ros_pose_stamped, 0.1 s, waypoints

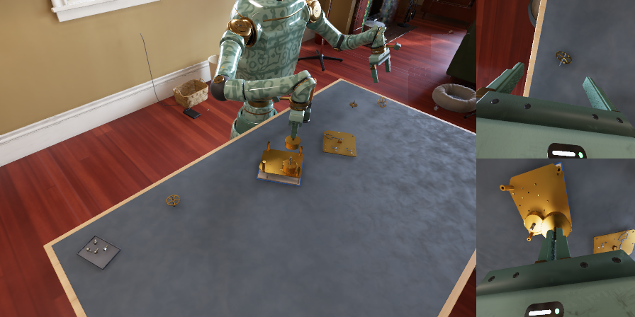R 508 -333 171, 0 -1 -100, -55 84 -1, 5. L 481 398 155, 39 14 -91, 2 -99 -14, 110. Base. Camera 1032 -1094 866, -55 49 -68, 67 74 0
right_pose: {position: {x: 0.5084, y: -0.3325, z: 0.1705}, orientation: {x: -0.286, y: 0.958, z: -0.003, w: 0.000}}
right_gripper: {position: 0.0052}
left_pose: {position: {x: 0.4812, y: 0.3980, z: 0.1553}, orientation: {x: -0.978, y: 0.003, z: -0.197, w: 0.070}}
left_gripper: {position: 0.1100}
base: {forward: 0.0000, left: 0.0000, turn_left: 0.000}

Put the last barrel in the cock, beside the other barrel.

right_pose: {position: {x: 0.5084, y: -0.3325, z: 0.1405}, orientation: {x: -0.292, y: 0.957, z: -0.004, w: 0.001}}
right_gripper: {position: 0.0000}
left_pose: {position: {x: 0.4808, y: 0.3979, z: 0.1549}, orientation: {x: -0.977, y: 0.002, z: -0.201, w: 0.068}}
base: {forward: 0.0000, left: 0.0006, turn_left: 0.000}
